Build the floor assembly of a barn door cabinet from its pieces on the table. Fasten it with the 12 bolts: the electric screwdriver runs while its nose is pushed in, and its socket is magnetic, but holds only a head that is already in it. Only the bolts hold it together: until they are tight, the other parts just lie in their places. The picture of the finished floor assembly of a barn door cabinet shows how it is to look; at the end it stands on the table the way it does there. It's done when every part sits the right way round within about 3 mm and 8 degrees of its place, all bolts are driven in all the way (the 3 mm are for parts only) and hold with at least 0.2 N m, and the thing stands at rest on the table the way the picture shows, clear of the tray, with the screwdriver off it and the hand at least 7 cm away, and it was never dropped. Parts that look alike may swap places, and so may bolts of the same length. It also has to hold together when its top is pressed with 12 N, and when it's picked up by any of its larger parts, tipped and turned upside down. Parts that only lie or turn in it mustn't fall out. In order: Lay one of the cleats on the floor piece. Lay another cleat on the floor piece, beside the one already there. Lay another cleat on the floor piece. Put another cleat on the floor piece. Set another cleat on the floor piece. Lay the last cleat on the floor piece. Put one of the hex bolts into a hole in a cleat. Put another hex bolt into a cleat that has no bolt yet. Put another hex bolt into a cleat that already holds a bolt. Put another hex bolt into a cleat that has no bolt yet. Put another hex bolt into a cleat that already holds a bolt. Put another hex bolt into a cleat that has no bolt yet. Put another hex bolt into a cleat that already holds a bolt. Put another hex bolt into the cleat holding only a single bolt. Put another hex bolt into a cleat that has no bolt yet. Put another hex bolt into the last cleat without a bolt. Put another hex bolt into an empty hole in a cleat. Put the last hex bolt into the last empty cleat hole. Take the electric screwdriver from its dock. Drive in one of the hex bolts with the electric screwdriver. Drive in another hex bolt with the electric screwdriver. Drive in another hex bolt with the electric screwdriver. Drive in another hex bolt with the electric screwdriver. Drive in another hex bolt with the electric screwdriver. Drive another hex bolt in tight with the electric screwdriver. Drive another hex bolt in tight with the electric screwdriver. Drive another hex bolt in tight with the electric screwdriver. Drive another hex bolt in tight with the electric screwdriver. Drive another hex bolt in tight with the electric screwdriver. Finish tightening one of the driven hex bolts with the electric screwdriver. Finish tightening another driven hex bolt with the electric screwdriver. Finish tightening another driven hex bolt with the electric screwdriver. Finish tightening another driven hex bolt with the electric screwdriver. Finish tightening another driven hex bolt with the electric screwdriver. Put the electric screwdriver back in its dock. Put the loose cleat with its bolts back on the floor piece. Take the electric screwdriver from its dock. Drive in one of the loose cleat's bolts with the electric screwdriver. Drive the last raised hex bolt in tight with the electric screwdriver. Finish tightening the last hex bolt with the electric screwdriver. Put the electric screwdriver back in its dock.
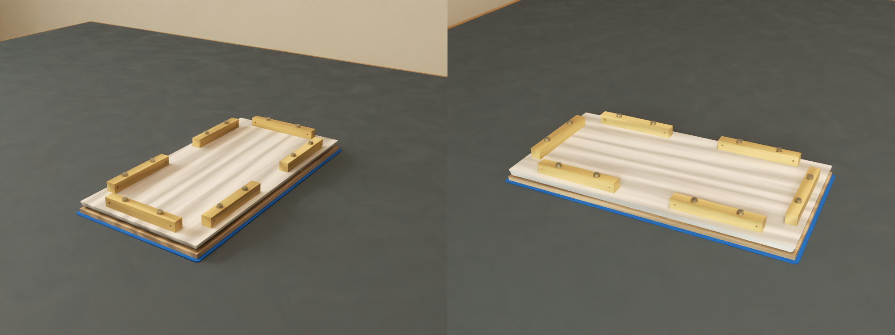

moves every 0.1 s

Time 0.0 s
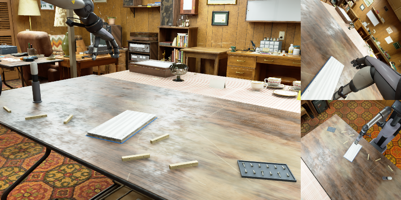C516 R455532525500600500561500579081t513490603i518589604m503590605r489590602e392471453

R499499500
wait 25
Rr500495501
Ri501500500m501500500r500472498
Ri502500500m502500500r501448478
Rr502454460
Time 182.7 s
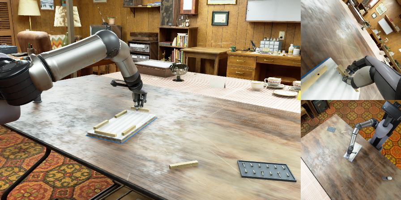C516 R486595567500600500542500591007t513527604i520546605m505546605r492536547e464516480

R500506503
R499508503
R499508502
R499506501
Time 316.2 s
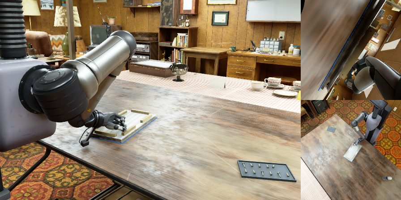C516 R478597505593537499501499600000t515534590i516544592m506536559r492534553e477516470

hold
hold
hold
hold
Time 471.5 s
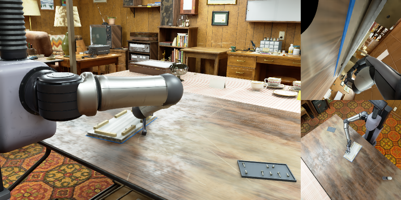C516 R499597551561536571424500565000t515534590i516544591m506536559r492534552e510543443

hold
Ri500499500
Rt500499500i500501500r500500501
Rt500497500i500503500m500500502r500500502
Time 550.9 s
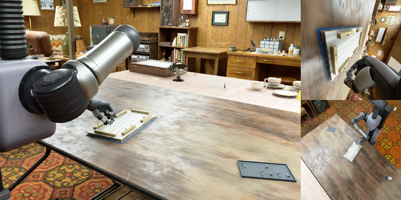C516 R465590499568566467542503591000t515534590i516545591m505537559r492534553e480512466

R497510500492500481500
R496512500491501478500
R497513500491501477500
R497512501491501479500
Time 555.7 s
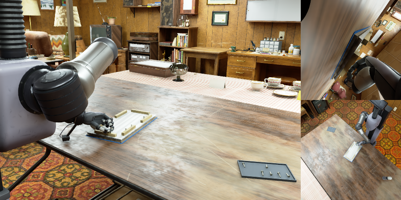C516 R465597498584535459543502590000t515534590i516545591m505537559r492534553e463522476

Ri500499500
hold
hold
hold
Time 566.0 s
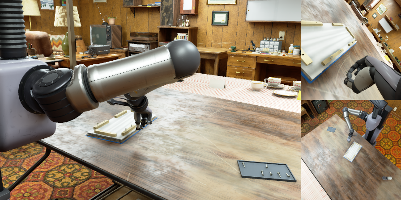C516 R490594497501600498539501592000t515533590i516544591m505537559r492534553e515517417

R465481501489500477500
R462485502489500477500
R461489503489500476500
R461493503490500476500
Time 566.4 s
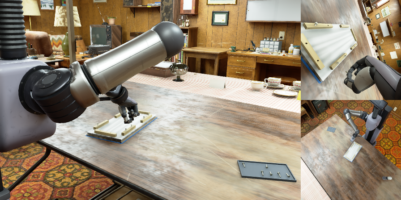C516 R480589497526596487539502592000t515533590i516544591m505537559r492534553e507508435

R462496503490500476500
R465500503490500477500
R469503503489500477500
R474506503490501478500e452507547
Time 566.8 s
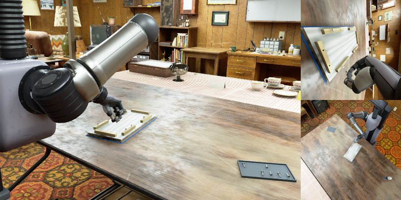C516 R470588498549584477540502592000t515533590i516544591m505537559r492534553e491504454

R479507502491501479500
R485507501493500483500
R491505500495500487500
R495503500
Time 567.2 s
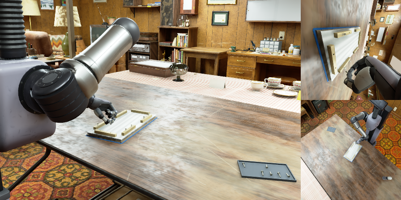C516 R465590499564570469541503591000t515533590i516544591m505537559r492534553e479507464

hold
R499500500499500499500
hold
hold
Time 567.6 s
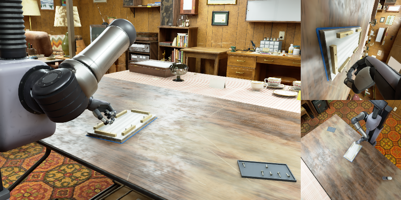C516 R465590498566568468541503591000t515533590i516544591m505537559r492534553e477508466

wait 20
R499501500499500498500
R499504500497500493500
R498508500494501487500
R497511501492501481500t499501499
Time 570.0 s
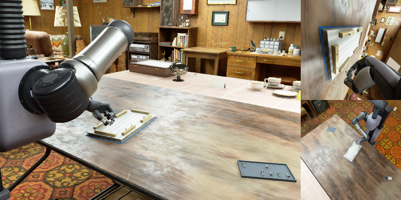C516 R465591498570563466541503591000t515533590i516544591m505537559r492534553e475509468

R496513501491501478500
R496513500490501478500
R496511500491501480500t500501500e472527517
R497507500494500486500i500499500
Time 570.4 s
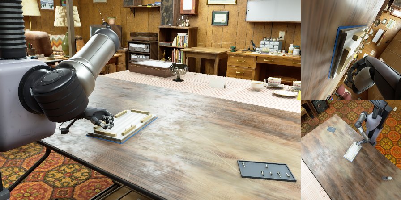C516 R465594498581542460543503590000t514534589i516544591m505537559r492534553e463516474

R498504500497500492500
hold
hold
hold
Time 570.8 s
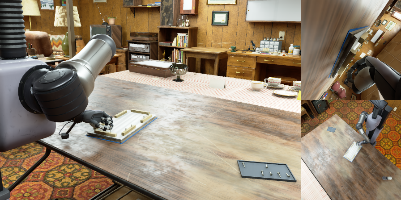C516 R464595498584535459543502590000t514534590i516544592m505537559r492534553e461519476

hold
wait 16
Rt501501500
hold
hold
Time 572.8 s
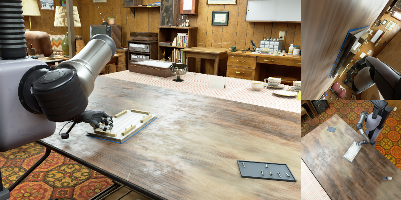C516 R464595498584535459543502590000t515534590i516544592m505537559r492534553e461519476

hold
Rt500501499
hold
hold
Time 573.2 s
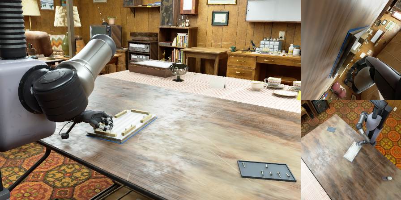C516 R464595498584535459543502590000t515534590i516544592m505537559r492534553e461519476

hold
hold
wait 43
Rt500501500
hold
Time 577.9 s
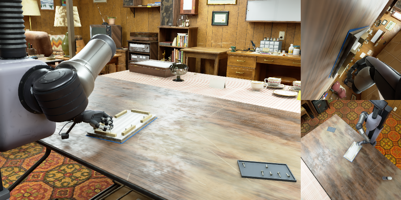C516 R464595498584535459543502590000t515534590i516544592m505537559r492534553e461519476

hold
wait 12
R500500499
R500501499
R500503499
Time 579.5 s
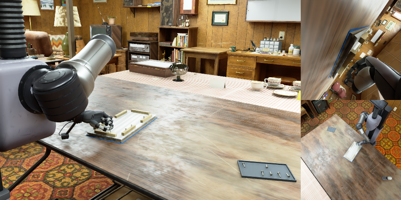C516 R464595498584535459543502590000t515534590i516544592m505537559r492534553e461519476

R500503500
R500504500e504506501
R500503500
R500503500e509510501
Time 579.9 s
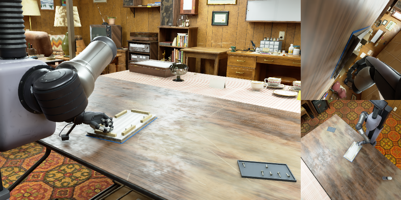C516 R465596498584535459543502590000t515534590i516544592m505537559r492534553e462521476

R500503500
hold
hold
hold
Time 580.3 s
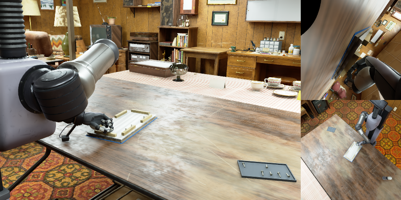C516 R465597498584535459543502590000t515534590i516544592m505537559r492534553e463523476

Ri500498499
hold
hold
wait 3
Ri500499500
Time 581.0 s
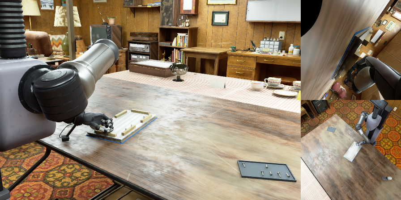C516 R465597498584535459543502590000t515534590i516544592m505537559r492534553e463523476

hold
Rt500499500i500501500
Rt500497500i499504500
Rt500495500i499506500
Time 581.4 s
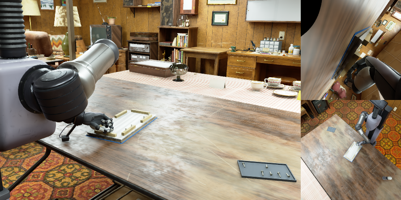C516 R465597498584535459543502590000t515533590i516545592m505537559r492534553e463523476

Ri499506500m500500502r500500501
Rm500500503r500500502
hold
Rm500500502
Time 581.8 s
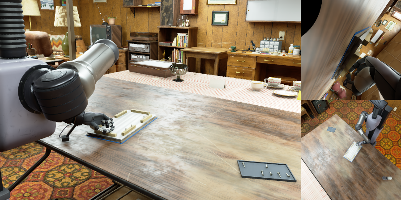C516 R465597498584535459543502590002t515529590i515550592m505537561r492534554e463523476

Rr500500501
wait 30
R499498500500500501500
R497496501501500502500
R496491501502500506500
R495485502504500511500e517487492
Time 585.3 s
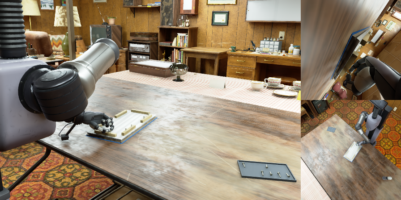C516 R464596499583537459543502590003t515529590i515551592m505537562r492534555e464522476

R496480503506501515500
R499478502508503518500
R504480500509506518500t500501500i500498499e526474481
R511484496509511517500t501505498i501495498m500500499r500500499e523472480
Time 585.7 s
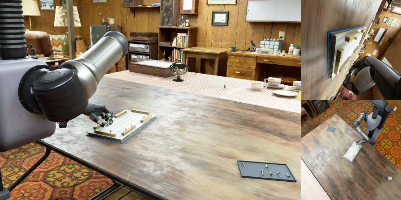C516 R463591499574554460545503589002t515529590i515550592m505537562r492534555e472516472

R519488492509514516500t501509496i502491496m500500497r500500497e524473478
R528491488509517515500t501510495i502491495
R538493484510518514500t499497502i499503502m500500501r500500501
R546495480510519514500
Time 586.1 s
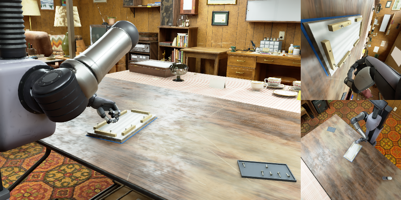C516 R468588497560568457556503583000t515535588i517544589m505537560r492534553e481509464

R553496476511519513500
R558498473511518512500
R561499471511517510500
R562501471510516509500
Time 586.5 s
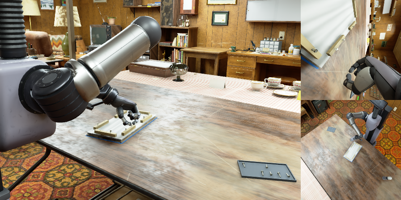C516 R484588490540580455571503570000t514530590i515549592m505537562r492534555e497506449

R563502472510515508500
R564504472510515507500e536509436
R564505472510514507500
R565505471510514506500
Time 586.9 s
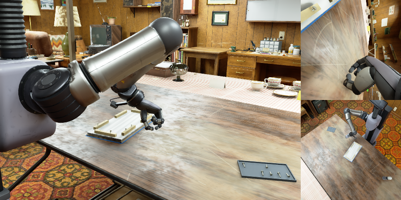C516 R504589481525588459582503558000t514530590i515549592m505537562r492534555e509507429

R565504471510514505500
R564505471511514505500
R563505471511513504500
R563506471511513504500e508524445
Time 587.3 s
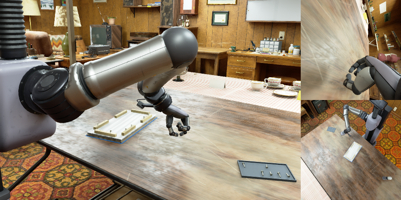C516 R524591472514593466589503545000t514530590i515549592m505537562r492534555e514512409

R563505471511513504500
R563505471511514503500
R563505471512514503500
R562506470512515502500
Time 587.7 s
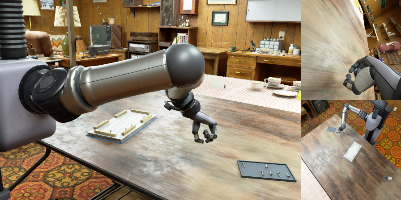C516 R546593462504597478595502530000t514530590i515549592m505537562r492534555e515519395

R560507470513515502500
R559509471513516502500
R558509472514517501500
R557510472515518500500
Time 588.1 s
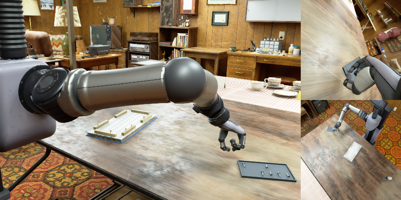C516 R562595455499599490599502516000t514530590i515549592m505537562r492534555e514525388

R554510473516518499500
R549509476516519499500
R542508480516518498500
R533507484515518497500
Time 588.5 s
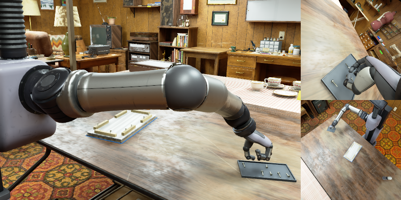C516 R579599447499600507600501496000t514530590i515549592m505537562r492534555e515528387

R524506489514516497500
R515505493511513497500
R508503496508509498500
R503501498
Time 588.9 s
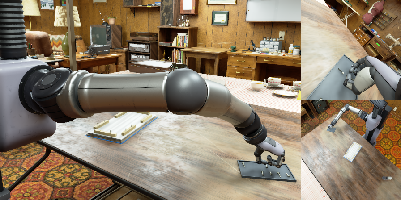C516 R587601444504598522598500479000t514530590i515549592m505537562r492534555e515530387

hold
hold
hold
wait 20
R500500502500502500500
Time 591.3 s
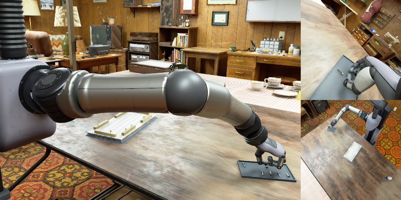C516 R588601444505597523597500477000t514530590i515549592m505537562r492534555e515530386

R500502505500503500500
R500504508500505500500
R500507511500507500500
R500508512500507500500
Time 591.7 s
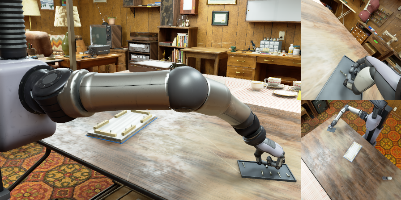C516 R588603446506597523596500472000t514530590i515549592m505537562r492534555e516529390

R500509511
R500508508
R500506505
hold
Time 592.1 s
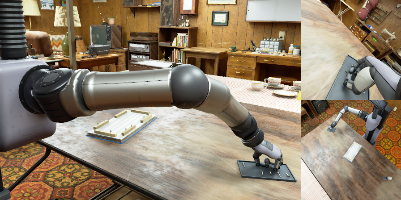C516 R588605449507597523595500469000t514530590i515549592m505537562r492534555e517529395

R499501501
hold
hold
Rt500505500i500495500
hold
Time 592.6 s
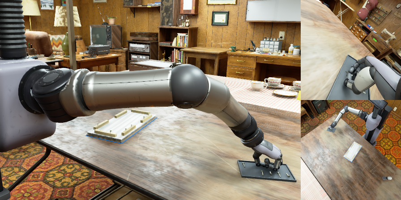C516 R588605449507597523595500469000t514533590i516546592m505537562r492534555e517529395

hold
Rt500499500i500499500
Rt500500499i500499499m500500499r500500499
Rm500500498
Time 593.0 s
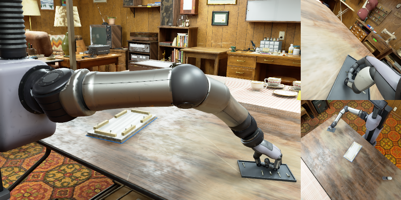C516 R588606449507597523595500469000t514533590i516545591m506537561r492534555e517529395

Rr500500498
Ri500499500
Rm500500499
hold
Rr500500499
hold
R499499500
R499498500e500503498
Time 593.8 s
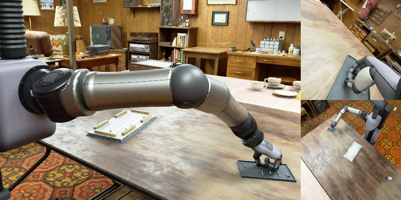C516 R588606449507597523595500469000t514533590i516545591m506537559r492534552e517529395

R499493500
R499486499
R499476500
R499468500
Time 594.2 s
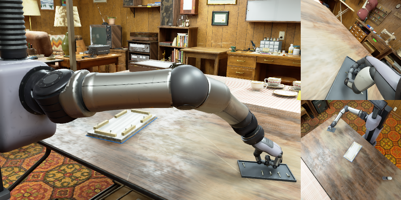C516 R588602449507597523595500469000t514533590i516545591m506537559r492534552e517529393

R499466500
R499470500
R498479500
R498488500
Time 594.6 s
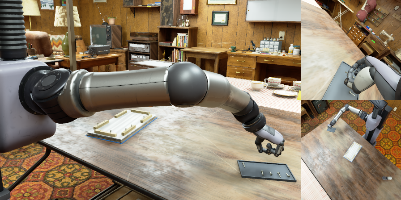C516 R588593449507597523595500469000t514533590i516545591m506537559r492534552e516527390

hold
hold
hold
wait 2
R500497500
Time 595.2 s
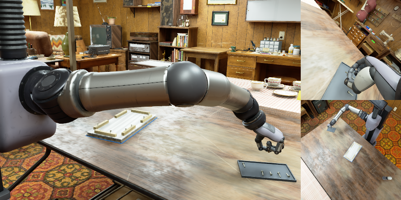C516 R588592448507597523595500469000t514533590i516545591m506537559r492534552e515527390

R500492500
R500487500
R499485501
R499486501
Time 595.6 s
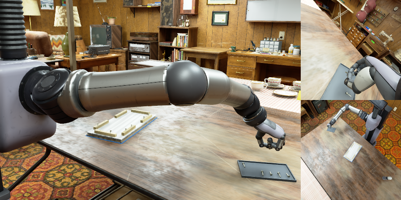C516 R588589448507597523595500469000t514533590i516545591m506537559r492534552e515526389

R499490501
hold
hold
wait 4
B500501500
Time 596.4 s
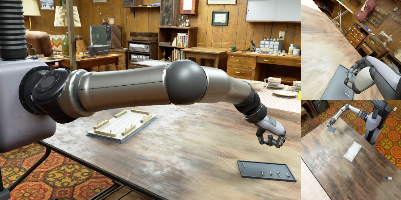C516 R588587449507597523595500469000t514533590i516545591m506537559r492534552e515526389

B500502500
hold
hold
R499499500
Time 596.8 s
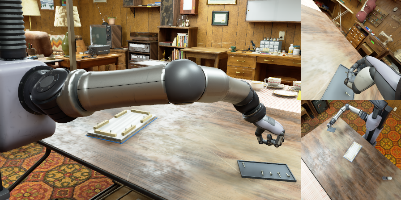C516 R588587449507597523595500469000t514533590i516545591m506537559r492534552e514526389

hold
hold
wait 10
R499497500
R498494501499500500500
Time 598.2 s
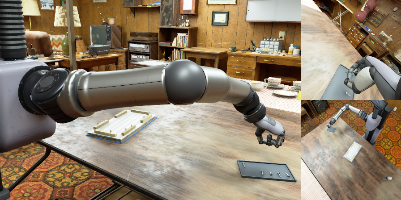C516 R588587449507597523595500469000t514533590i516545591m506537559r492534552e514526389

R496490502495499501500
R492488504491498503500
R484487508486497505500
R475488512482496506500
